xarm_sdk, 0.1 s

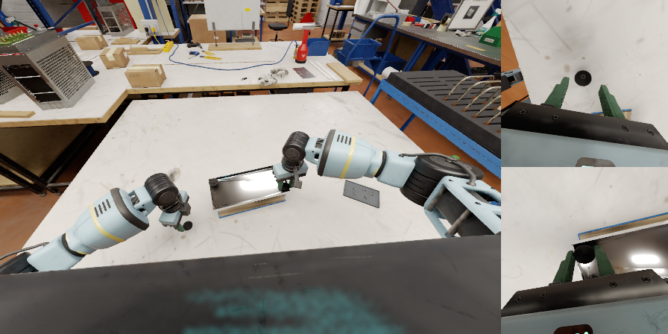R 474 -172 116, 1 0 -100, -19 98 0, 37. L 386 222 61, 0 0 -100, 98 -18 -1, 56. Base. Camera 112 -6 663, 65 -5 -76, -8 -100 0
right.set_servo_cartesian([474.0, -171.7, 115.8, -179.9, 0.3, -169.0])
right.set_gripper_position(284)
left.set_servo_cartesian([386.3, 221.9, 60.8, -179.7, 0.0, 79.9])
left.set_gripper_position(434)
base.move(0.0, 0.0, 0.0)

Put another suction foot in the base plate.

right.set_servo_cartesian([474.3, -172.3, 113.9, -179.9, 0.4, -169.0])
right.set_gripper_position(0)
left.set_servo_cartesian([386.3, 222.1, 60.9, -179.7, 0.0, 79.9])
base.move(0.0, 0.2, 0.0)
